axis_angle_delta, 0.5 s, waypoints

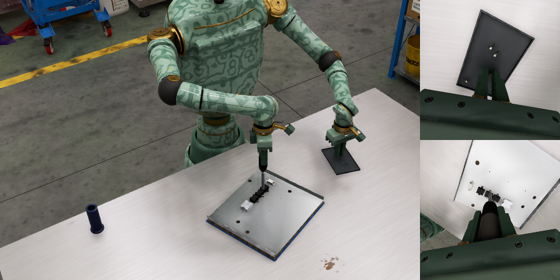R 544 -132 202, 0 1 -100, 86 -51 0, 29. L 529 234 29, -1 0 -100, -11 -99 0, 9. Base. Camera 1606 -897 1380, -68 36 -64, 51 86 -5

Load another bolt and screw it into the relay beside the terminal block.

right position: 0.0 0.0 0.1; gripper: 0.0
left position: 0.4 -0.4 -1.5; rotation: 0.12 -0.29 -0.95 1.9; gripper: 0.9
base: 0.0 0.0 0.0
